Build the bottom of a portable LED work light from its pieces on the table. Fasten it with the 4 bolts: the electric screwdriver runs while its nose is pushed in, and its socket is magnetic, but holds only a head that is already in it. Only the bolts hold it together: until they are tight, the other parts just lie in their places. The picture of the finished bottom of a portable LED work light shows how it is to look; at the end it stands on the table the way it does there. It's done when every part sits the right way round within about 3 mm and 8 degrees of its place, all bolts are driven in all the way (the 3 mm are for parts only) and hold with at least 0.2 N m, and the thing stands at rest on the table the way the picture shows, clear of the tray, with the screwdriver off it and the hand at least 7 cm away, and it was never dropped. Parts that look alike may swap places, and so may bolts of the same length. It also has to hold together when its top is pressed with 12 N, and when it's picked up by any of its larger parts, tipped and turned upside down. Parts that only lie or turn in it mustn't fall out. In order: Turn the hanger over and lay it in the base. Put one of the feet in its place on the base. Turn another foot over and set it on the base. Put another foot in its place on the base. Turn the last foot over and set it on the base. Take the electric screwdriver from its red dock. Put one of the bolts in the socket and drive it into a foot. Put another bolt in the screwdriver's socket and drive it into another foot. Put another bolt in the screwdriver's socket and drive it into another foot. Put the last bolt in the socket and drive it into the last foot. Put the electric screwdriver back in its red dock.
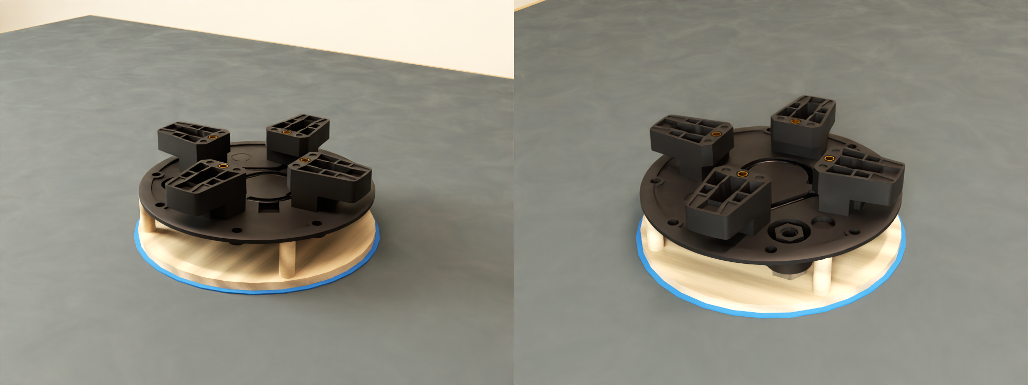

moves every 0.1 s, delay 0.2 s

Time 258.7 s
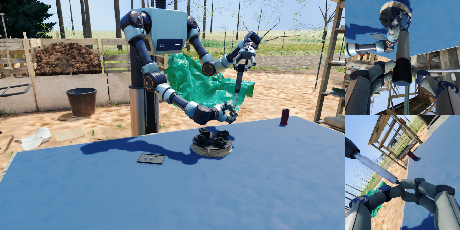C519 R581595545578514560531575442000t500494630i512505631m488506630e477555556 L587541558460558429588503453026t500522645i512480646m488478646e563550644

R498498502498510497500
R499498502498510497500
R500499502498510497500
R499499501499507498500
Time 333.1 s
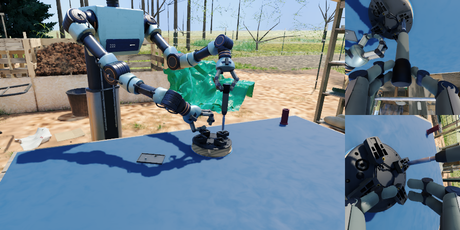C519 R545598512574559533564424492016t500483629i512515630m488516630e434541533 L562560525500583445600501501026t500522645i512479646m488478646e507535607

L498502501
hold
hold
hold
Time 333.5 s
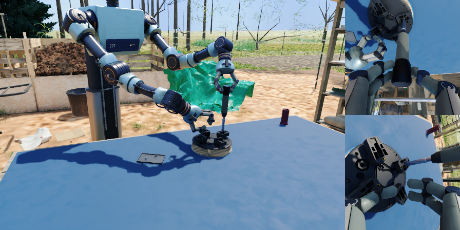C519 R545598512574559533564424492016t500483629i512515630m488516630e434541533 L562562525500583445600501501026t500522645i512479646m488478646e507536608

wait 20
L498498501
L498499501
L498500501
L499502500
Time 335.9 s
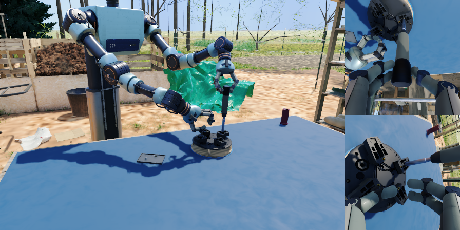C519 R545598512574559533564424492016t500483629i512515630m488516630e434541533 L562562525500583445600501501026t500522645i512479646m488478646e507536608

L499503500
L499503501
L499503501
L498498501
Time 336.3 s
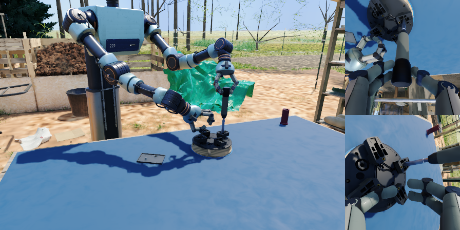C519 R545598512574559533564424492016t500483629i512515630m488516630e434541533 L562564525500583445600501501026t500522645i512479646m488478646e506536608

hold
L499498500
hold
hold
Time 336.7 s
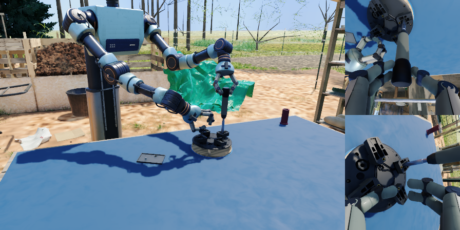C519 R545598512574559533564424492016t500483629i512515630m488516630e434541533 L562564525500583445600501501026t500522645i512479646m488478646e506537608

hold
hold
hold
hold
